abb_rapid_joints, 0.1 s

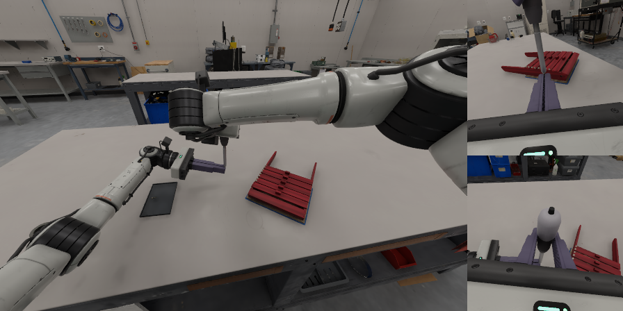R joints 112 -2 -101 84 -123 86 99, 611 47 229, 83 -13 -55, -17 -99 -1, 29. L joints 54 20 -31 48 -65 83 -85, 600 61 86, 1 -98 -20, -100 -1 0, 2. Torso joints 232. Base. Camera 158 3 458, 82 3 -57, 4 -100 0
T_ROB_R: MoveAbsJ [112.4,-2.1,-101.4,83.8,-123.1,86.2,98.7], vmax, fine, tool0;
T_ROB_R: g_MoveTo 29.5;
T_ROB_L: MoveAbsJ [53.9,20.5,-31.3,47.7,-65.5,83.2,-84.8], vmax, fine, tool0;
T_ROB_L: g_MoveTo 1.5;
Set_torso [231.6];
Set_base [0.0,0.0,0.0];

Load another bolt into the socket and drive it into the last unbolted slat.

T_ROB_R: MoveAbsJ [112.4,-2.5,-101.4,83.3,-122.8,86.3,98.4], vmax, fine, tool0;
T_ROB_R: g_MoveTo 19.5;
T_ROB_L: MoveAbsJ [53.9,20.5,-31.2,47.7,-65.2,83.3,-84.9], vmax, fine, tool0;
T_ROB_L: g_MoveTo 0.0;
Set_base [0.0,0.1,0.0];
